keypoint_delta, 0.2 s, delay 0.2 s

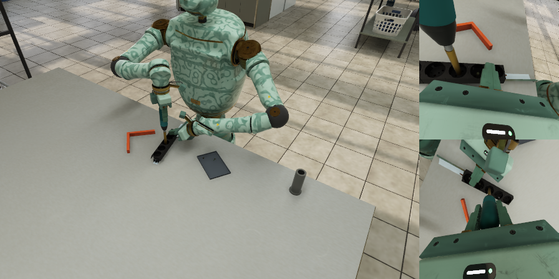R -174 689 991, 0 100 0, 38 0 -92, 32. L -152 816 1048, -76 49 42, 49 0 87, 0. Base. Camera 866, 2 63 77, 100 -3 0

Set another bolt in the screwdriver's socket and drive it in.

R500500501504501490496501508 L500502500501501499501501499
